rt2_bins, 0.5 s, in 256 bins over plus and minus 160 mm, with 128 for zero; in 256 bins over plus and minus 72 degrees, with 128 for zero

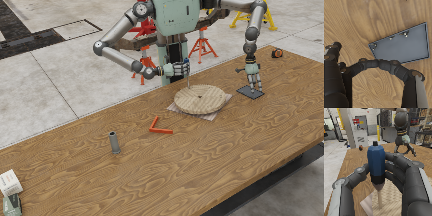R 420 -66 964, 3 100 -1, 100 -3 1, 25, tips 0 -23 145, 23 20 147, 0 19 146, -23 19 146. L 611 277 832, 17 2 -99, -97 18 -16, 0, tips 0 9 128, 23 -78 145, 0 -5 130, -23 -77 145. Base. Camera 2112 -591 1801, -83 17 -53, 27 96 -11

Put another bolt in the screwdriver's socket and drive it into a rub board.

0 139 132 163 130 132 118 235 128 128 128 128 128 128 128 128 128 128 128 128 114 100 142 123 115 56 255 128 128 128 128 128 128 128 128 128 128 128 128 128 128 128
